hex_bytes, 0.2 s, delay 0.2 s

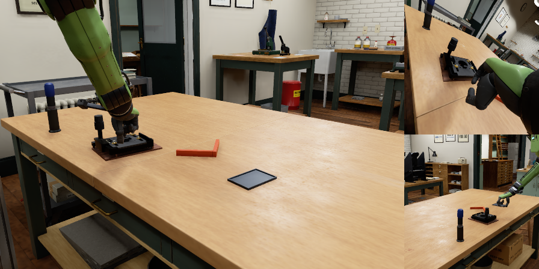R -233 303 955, -6 97 23, 6 -22 97, 4, tips 17 33 106, 18 61 108, 6 44 74, -10 40 66. Base. Camera 389, 0 29 96, 100 1 0

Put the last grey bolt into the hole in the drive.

9519A98A989879689FF5D800800800800800800800800800800800800800800800
